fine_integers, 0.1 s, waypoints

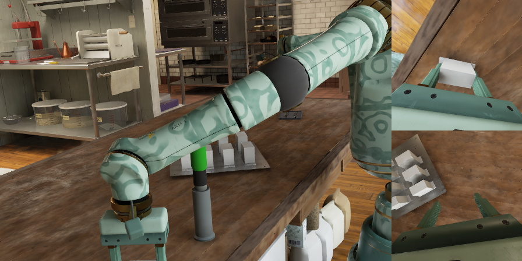R 527 -277 155, 41 14 -90, 33 -94 0, 81. L 356 708 35, 0 0 -100, 88 47 0, 66. Base. Camera -124 1244 476, 52 -82 -25, -85 -52 -7
52743,-27707,15483,-29520,-4989,-6719,8080,35607,70847,3536,-16178,-26913,-5,6577,0,0,0

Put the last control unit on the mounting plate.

52756,-27656,15491,-29452,-5118,-6850,8080,35651,70862,4257,-16192,-26870,-83,5561,-2,6,-2
